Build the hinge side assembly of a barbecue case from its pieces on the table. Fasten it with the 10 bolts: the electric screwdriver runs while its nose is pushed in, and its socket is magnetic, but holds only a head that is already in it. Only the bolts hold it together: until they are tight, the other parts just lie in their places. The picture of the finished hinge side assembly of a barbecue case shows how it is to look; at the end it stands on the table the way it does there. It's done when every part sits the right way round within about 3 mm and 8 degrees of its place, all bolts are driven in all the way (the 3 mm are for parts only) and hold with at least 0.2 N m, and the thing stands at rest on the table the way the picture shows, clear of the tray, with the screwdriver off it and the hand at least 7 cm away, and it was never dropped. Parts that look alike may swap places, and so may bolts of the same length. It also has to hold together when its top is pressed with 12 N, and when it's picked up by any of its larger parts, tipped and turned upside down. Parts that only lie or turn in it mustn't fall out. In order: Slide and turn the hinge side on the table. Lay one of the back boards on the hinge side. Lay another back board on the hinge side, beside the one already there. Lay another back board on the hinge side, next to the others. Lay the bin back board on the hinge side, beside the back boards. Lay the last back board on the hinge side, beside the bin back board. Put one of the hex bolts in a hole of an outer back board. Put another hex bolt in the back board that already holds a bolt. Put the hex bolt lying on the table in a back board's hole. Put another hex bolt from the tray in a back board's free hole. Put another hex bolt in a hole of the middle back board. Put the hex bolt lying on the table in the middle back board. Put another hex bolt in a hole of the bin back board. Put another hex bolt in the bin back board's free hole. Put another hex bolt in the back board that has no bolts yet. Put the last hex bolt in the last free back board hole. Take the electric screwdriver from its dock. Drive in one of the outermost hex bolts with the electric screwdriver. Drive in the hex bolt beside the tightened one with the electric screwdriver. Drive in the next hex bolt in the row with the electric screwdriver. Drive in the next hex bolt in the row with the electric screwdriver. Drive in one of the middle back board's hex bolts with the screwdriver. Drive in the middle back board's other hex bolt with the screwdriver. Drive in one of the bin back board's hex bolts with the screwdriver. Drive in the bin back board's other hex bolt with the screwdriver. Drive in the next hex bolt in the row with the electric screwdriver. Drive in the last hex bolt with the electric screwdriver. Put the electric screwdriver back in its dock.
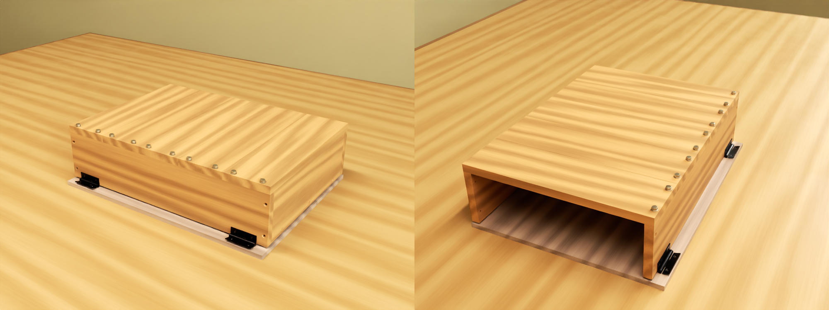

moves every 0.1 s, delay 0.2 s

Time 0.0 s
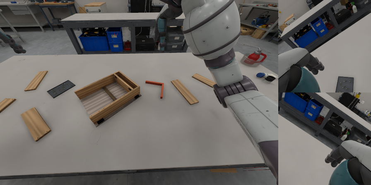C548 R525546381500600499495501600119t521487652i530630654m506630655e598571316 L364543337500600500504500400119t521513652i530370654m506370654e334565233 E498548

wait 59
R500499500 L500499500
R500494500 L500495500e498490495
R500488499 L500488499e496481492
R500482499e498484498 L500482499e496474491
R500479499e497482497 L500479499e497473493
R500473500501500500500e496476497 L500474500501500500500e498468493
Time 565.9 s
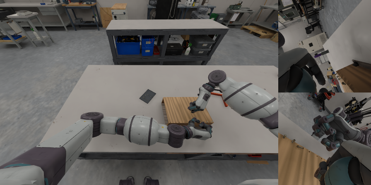C551 R585643335462591515460499408000t546579626i530552580m507550580e653591251 L594639309554526580417498556000t524456633i527427635m508446592e432626297 E500550

R499498500 L474500503490487494500m500500496
L472501505490486493500t500499500
R500498500 L473502507489485493500i500501500m500500498
L473503509489485494500t500501501i500500501m500500506
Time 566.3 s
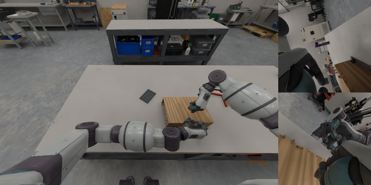C551 R585642335462591515460499408000t546579626i530552580m507550580e653591251 L584639311542533584410512541000t524455632i527428635m508446587e425635283 E500550

R500498500 L474501511490485494500
R500499500 L474503512490484494500m500500503
R500499500 L475503513490484493500m500499502
R500499500 L476503514490485493500e497513469
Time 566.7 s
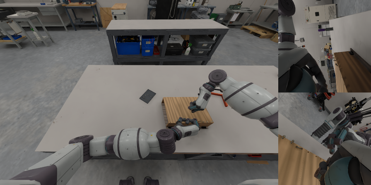C551 R585641335462591515460499408000t546579626i530552580m507550580e653591251 L573641315528544585405525519000t524455633i527427636m508446592e421643267 E500550

R500498500 L476504516490485494500
L476503517489485494500
R500499500 L477504518489485494500
R500499500 L477504519489485494500
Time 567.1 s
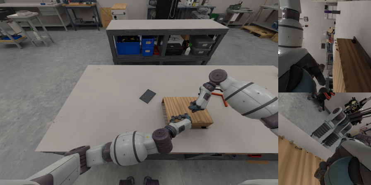C551 R585641335462591515460499408000t546579626i530552580m507550580e653591251 L562643321515555582406534494000t524456633i527427636m508445593e420647256 E500550

L477505520490485494500
R500499500 L477505521490485494500
R500499500 L478506522489485494500
R500498500 L478505523489485494500e511505490
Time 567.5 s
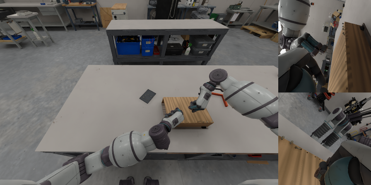C551 R585640335462591515460499408000t546579626i530552580m507550580e654591251 L552645329505566575413540470000t524456633i527427636m508445593e422650248 E500550

L479505525489485494500
R500498500 L479505526490485494500
L479506527489485494500
R500498500 L479507527489485494500e515502499
